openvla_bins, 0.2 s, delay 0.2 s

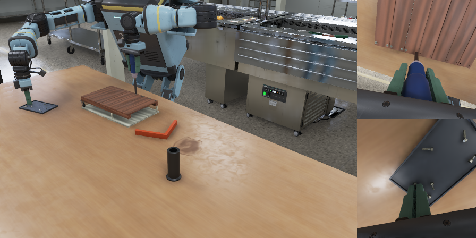R -700 -81 1525, 1 90 44, 50 38 -78, 3. L -197 -223 1446, 1 90 44, -79 -26 55, 34. Base. Camera 619, 0 -90 -44

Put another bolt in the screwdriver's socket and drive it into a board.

130 127 129 128 128 128 15 128 129 129 128 128 128 47 128 128 128
